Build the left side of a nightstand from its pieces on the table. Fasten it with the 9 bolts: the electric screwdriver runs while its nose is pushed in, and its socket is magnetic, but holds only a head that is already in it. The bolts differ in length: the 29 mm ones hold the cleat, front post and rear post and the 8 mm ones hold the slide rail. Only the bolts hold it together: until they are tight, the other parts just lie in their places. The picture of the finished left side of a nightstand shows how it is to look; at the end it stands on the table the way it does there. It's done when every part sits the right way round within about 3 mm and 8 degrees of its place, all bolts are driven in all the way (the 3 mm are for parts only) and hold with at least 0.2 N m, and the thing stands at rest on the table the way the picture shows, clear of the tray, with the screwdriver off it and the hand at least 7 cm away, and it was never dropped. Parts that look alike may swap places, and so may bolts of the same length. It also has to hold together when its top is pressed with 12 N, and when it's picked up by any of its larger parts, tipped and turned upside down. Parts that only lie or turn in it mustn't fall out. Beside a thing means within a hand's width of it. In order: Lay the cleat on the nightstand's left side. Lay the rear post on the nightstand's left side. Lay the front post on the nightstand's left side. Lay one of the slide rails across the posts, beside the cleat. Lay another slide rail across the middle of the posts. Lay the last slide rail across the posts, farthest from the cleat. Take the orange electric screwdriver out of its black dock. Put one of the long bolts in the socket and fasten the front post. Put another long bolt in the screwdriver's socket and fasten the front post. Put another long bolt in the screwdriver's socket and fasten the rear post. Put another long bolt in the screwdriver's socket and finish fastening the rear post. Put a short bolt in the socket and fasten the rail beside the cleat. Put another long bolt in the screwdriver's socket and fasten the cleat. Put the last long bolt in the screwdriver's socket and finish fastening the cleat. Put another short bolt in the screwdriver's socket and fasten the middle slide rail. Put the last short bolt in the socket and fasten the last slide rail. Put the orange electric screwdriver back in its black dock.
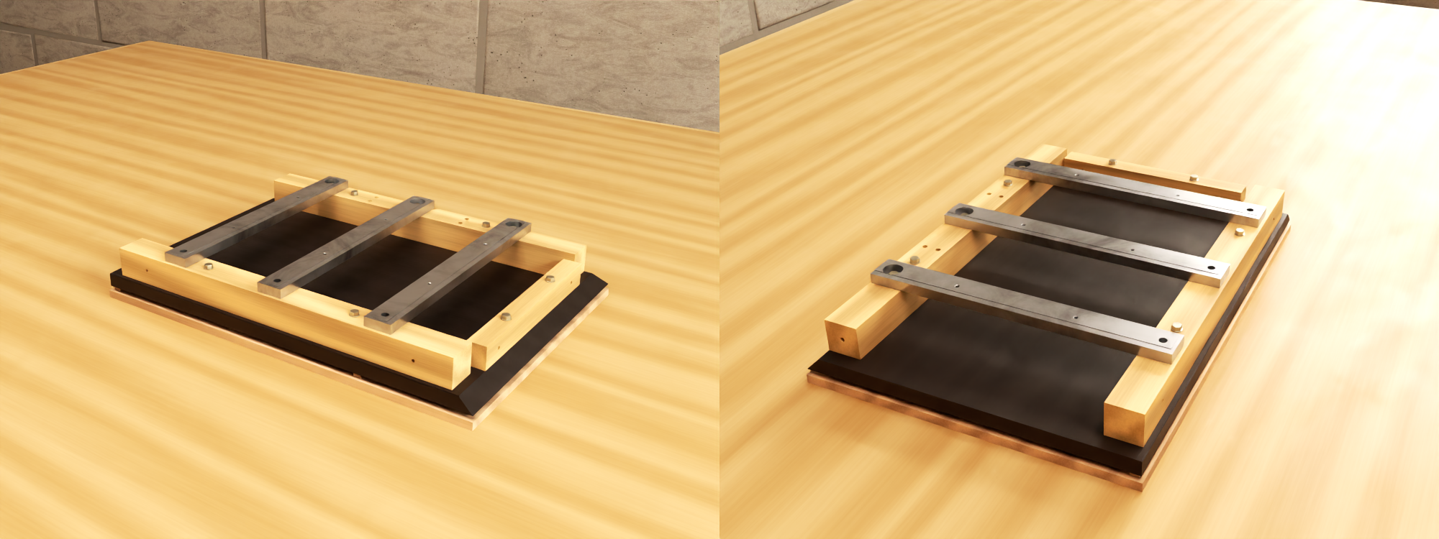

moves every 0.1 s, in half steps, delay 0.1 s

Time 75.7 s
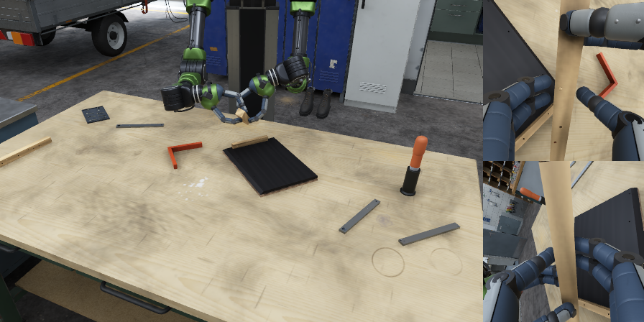C533 R497644547585543469448575460016t500485645i512518646m488518646e449641643 L502652562450576459414461533026t500522645i512479647m488479647e558654656

Lt500495500i500505500m500506500
Lt500495500i500505500m500506500
Lt500501500i500505500m500501500
Lt500497499i500502499m500503499
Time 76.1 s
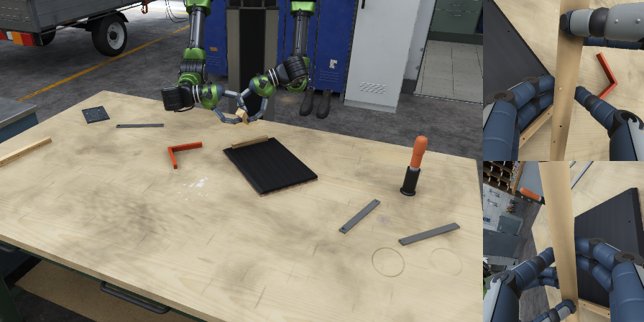C533 R497644547585543469448575460016t500485645i512518646m488518646e449641643 L502652562450576459414461533020t500520646i512483647m488483648e558654656

Lt500491496i500506497m500508497
Lt500484494i500509496m500511496
Lt500484493i500511496m500512495
Lt500485494m500512495
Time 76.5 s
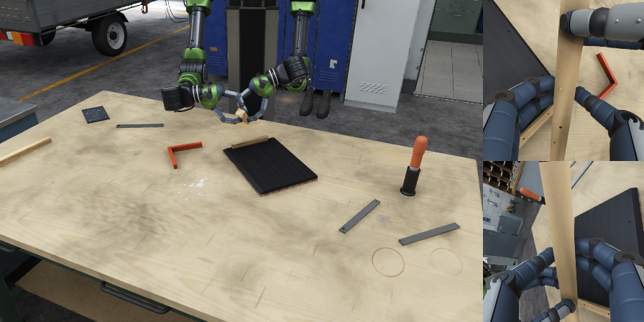C533 R497644547585543469448575460016t500484645i512517646m488518646e449641643 L502652562450576459414461533017t500518645i512484646m488484647e558654656

Ri500483493
hold
Rt500517493i500485494m500483492 Lt500486495
Rt500515494i500486495m500484493
Rt500509497i500491497m500490496
Rt500502500i500498500m500498500
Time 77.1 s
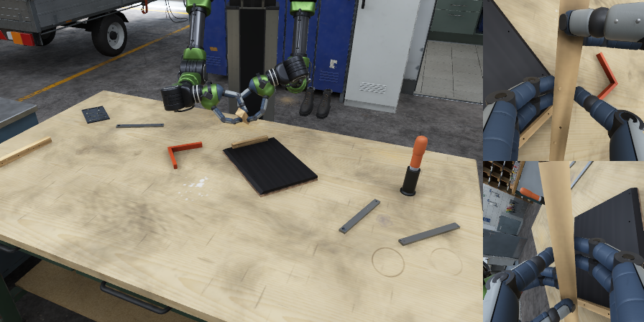C533 R497644547585543469448575460017t500484645i512517646m488517646e449641643 L502652562450576459414461533017t500518645i512484646m488484647e558654656

Rt500499500i500501500m500501500
Rt500498499i500503500m500503500
Rt500498499
hold
Rt500493500i500506500m500506500
Rt500490501i500509501m500509501
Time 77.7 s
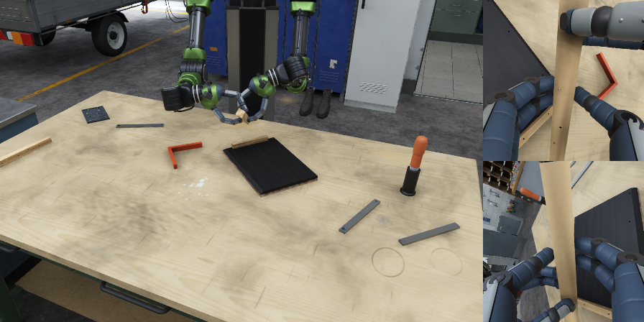C533 R497644547585543469448576460023t500481645i512521646m488521646e449641643 L502653562450576459414461533017t500518645i512484646m488484647e558654656

Rt500490501m500507501
Ri500504500
Rt500497500i500502500m500502500
hold
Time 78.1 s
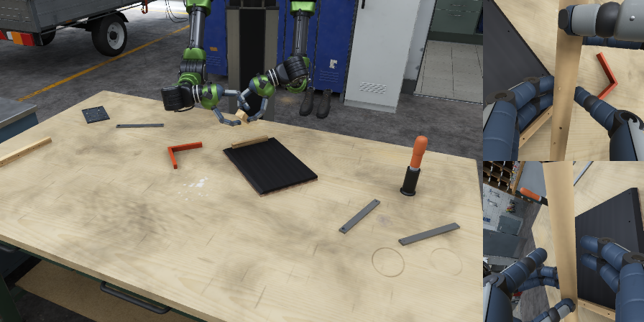C533 R497644547585543469448576460042t500470646i512529646m488529647e449641643 L502653562450576459414461533017t500518645i512483646m488484647e558654656

R500498503t500497500i500503500m500504500 Li500512496
R497498503m500503500
R492494506
R477488511
R465480516
R455474520
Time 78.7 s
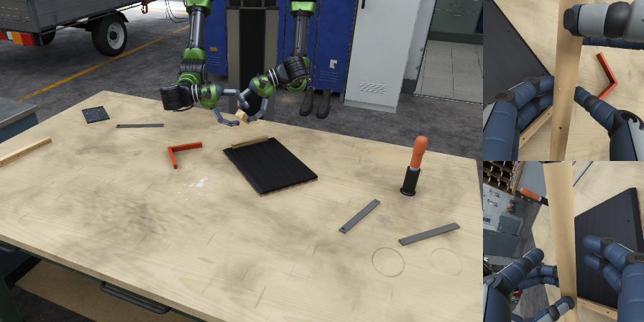C533 R495643547585543469448575460047t500468646i512531646m488531647e448642644 L502653562450576459414461533017t500518645i512484646m488484647e558654656

R451472521 Lm500513495
R455474520
R463480517
hold
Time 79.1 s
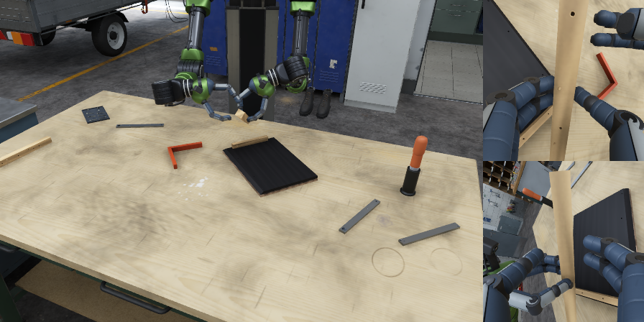C533 R488639550585543469448575460047t500468646i512531646m488531647e445643645 L502652562450576459414461533017t500518645i512484646m488484647e558654656

hold
R497496503
hold
hold
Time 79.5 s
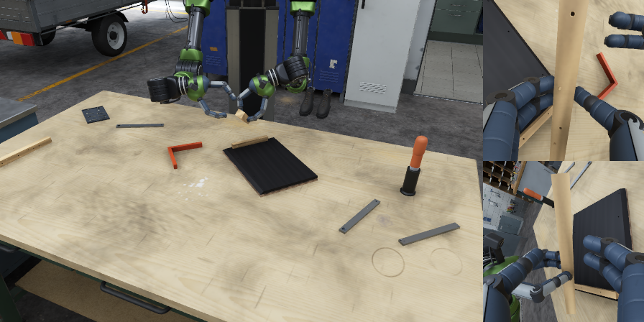C533 R486638551585543470448576460047t500468646i512531646m488531647e444643645 L502653562450576459414461533017t500518645i512484646m488484647e558654656

hold
hold
hold
hold
Li500512495
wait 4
L503500500501500499500
L507502499503496497500
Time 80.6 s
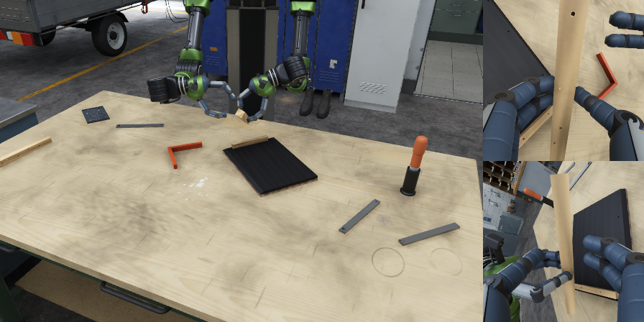C533 R486638551585543469448576460047t500468646i512531646m488531647e444643645 L502653562450576459414461533017t500518645i512484646m488484647e558654656

L516506496508492494500
L528510491514484491500
L538514487520478486500
L547516481524472484500
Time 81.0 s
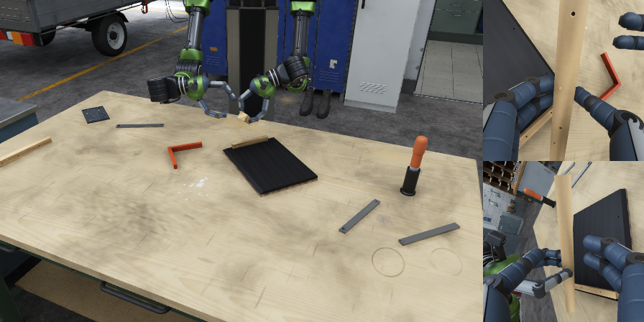C533 R486638551585543469448576460047t500468646i512531646m488531647e444643645 L504654561455580461411462526017t500518645i512484646m488484647e558654655

L551518480527470482500
L555520479528468480500
L555520479530468479500
L556520477530468479500
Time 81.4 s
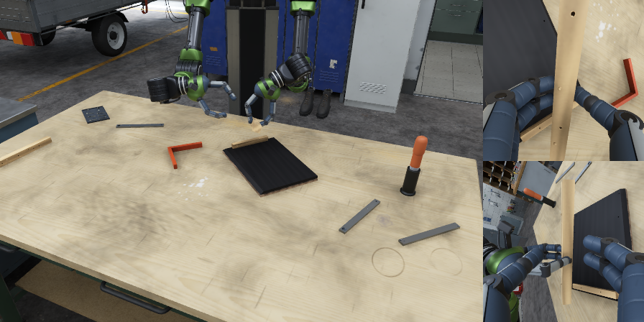C533 R486638551585543469448576460047t500468646i512531646m488531647e444643645 L513658557469589467405469506017t500518645i512484646m488484647e558652651

L556520477530468479500t500487495
L556520477528466480500
L556520477528466480500
L556522477530466479500
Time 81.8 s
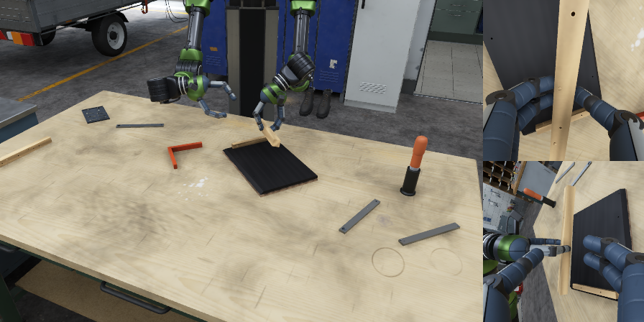C533 R486638551585543469448575460047t500468646i512531646m488531647e444643645 L522661554484596479403481485017t500518645i512484646m488484646e558648645

L556520477528468480500
L552520479525470480500
L547518481523474483500
L535512487517480486500
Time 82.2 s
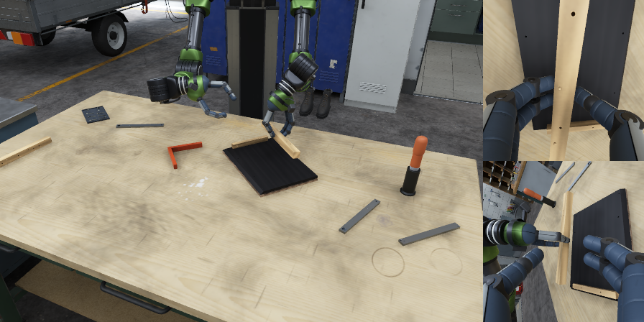C533 R486638551585543469448575460047t500468646i512531646m488531647e444643645 L531665550498600493406495466017t500518645i512484646m488484646e558644639

L525508491513486490500
hold
hold
hold
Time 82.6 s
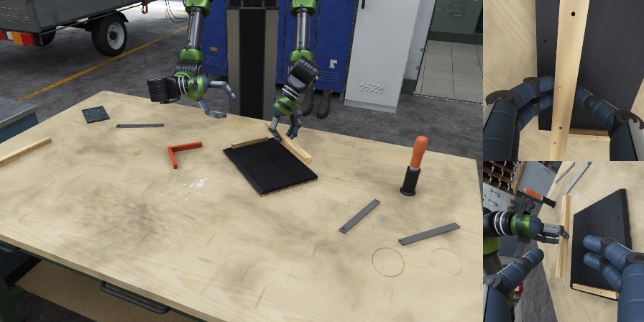C533 R486638551585543469448575460047t500468646i512531646m488531647e444643645 L535667549503600500409503459017t500518645i512484646m488484646e558642637

hold
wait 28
Lt500487496
hold
hold
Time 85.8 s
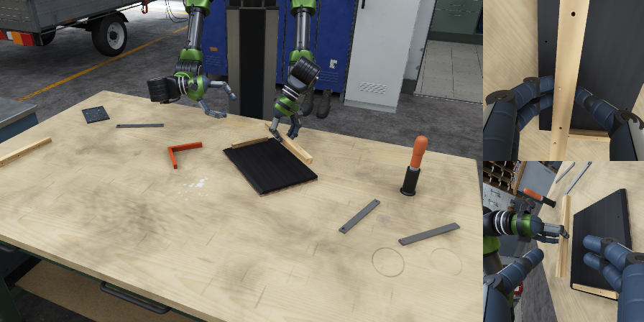C533 R486638551585543469448576460047t500468646i512531646m488531647e444643645 L535667549503600500409503459017t500518645i512484646m488484646e558642636

hold
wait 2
L501500504
L504504510
L509512520
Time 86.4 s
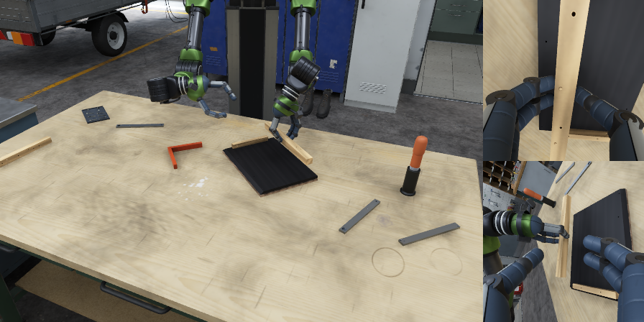C533 R486638551585543470448576460047t500468646i512531646m488531647e444643645 L535667549503600500409503459017t500518645i512484646m488484646e558642637

L514524531
L519532541499498501500t500486495
L521538547
L521540547
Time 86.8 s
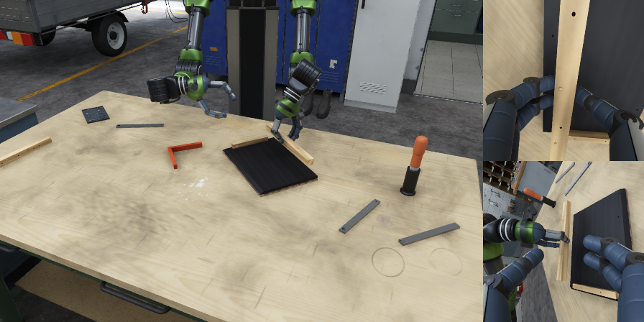C533 R486638551585543470448576460047t500468646i512531646m488531647e444643645 L538672554503600499409502458017t500518645i512484646m488484646e560647643

L517538540
L511536528497500500500
L507534516
L504530510
